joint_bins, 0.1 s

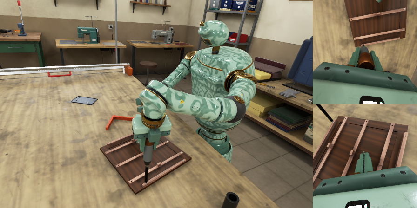R joints 67 -11 -61 69 50 -71 -146, 594 203 40, 44 55 -71, 78 -63 0, 2. L joints 104 46 -67 50 138 -135 -36, 626 419 191, -1 -21 -98, -100 3 1, 30. Torso joints 198. Base. Camera 786 879 598, -32 -83 -45, -94 32 8

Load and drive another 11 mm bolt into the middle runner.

128 128 128 128 128 128 128 1 128 129 128 130 129 128 129 1 128 128 128 128
